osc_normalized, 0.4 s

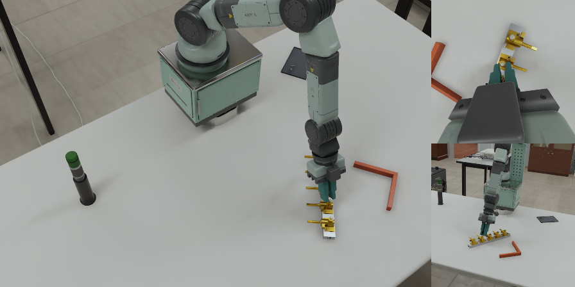R 523 42 65, 38 -6 -92, -16 -99 0, 12. Camera 962 -648 1276, -50 35 -79, 57 82 0

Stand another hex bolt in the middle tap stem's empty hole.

[-0.050, 0.011, 0.125, 0.000, 0.000, 0.000, 0.18]
